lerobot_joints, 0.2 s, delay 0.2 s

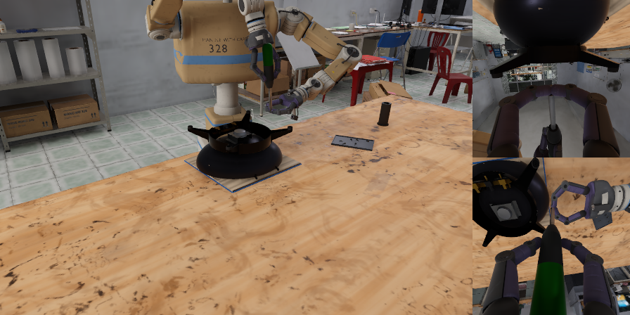R joints 125 -5 -99 85 -70 17 83, 417 30 274, 27 19 -94, -23 97 13, 27, tips 0 -22 146, 0 21 146. L joints 49 48 -86 112 5 1 -37, 409 42 144, 41 -89 -17, 91 42 0, 0, tips 0 7 130, 0 -6 130. Torso joints 457. Base. Camera 1518 -424 542, -86 26 -43, 30 96 0
{"right_j1.pos": 125.2, "right_j2.pos": -5.2, "right_j3.pos": -98.7, "right_j4.pos": 84.9, "right_j5.pos": -69.7, "right_j6.pos": 17.3, "right_j7.pos": 83.2, "right_grip.pos": 21, "right_thumb_x.pos": 0.0, "right_thumb_y.pos": -21.8, "right_thumb_z.pos": 145.6, "right_index_x.pos": 0.0, "right_index_y.pos": 21.3, "right_index_z.pos": 145.8, "left_j1.pos": 49.3, "left_j2.pos": 48.2, "left_j3.pos": -85.9, "left_j4.pos": 112.0, "left_j5.pos": 5.0, "left_j6.pos": 0.9, "left_j7.pos": -37.0, "left_grip.pos": 0, "left_thumb_x.pos": 0.0, "left_thumb_y.pos": 6.8, "left_thumb_z.pos": 129.9, "left_index_x.pos": 0.0, "left_index_y.pos": -6.1, "left_index_z.pos": 130.1, "t1.pos": 456.6, "forward.pos": 0.0, "left.pos": 0.0, "turn_left.pos": 0.0}

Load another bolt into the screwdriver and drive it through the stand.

{"right_j1.pos": 124.2, "right_j2.pos": -2.5, "right_j3.pos": -98.7, "right_j4.pos": 88.0, "right_j5.pos": -66.8, "right_j6.pos": 16.0, "right_j7.pos": 76.8, "right_grip.pos": 9, "right_thumb_x.pos": 0.0, "right_thumb_y.pos": 5.4, "right_thumb_z.pos": 133.5, "right_index_x.pos": 0.0, "right_index_y.pos": -18.2, "right_index_z.pos": 124.1, "left_j1.pos": 49.3, "left_j2.pos": 48.2, "left_j3.pos": -85.9, "left_j4.pos": 112.0, "left_j5.pos": 5.0, "left_j6.pos": 0.8, "left_j7.pos": -37.0, "left_grip.pos": 0, "left_thumb_x.pos": 0.0, "left_thumb_y.pos": -0.2, "left_thumb_z.pos": 124.3, "left_index_x.pos": 0.0, "left_index_y.pos": 4.5, "left_index_z.pos": 123.2, "t1.pos": 456.6, "forward.pos": 0.0, "left.pos": -0.2, "turn_left.pos": 0.0}
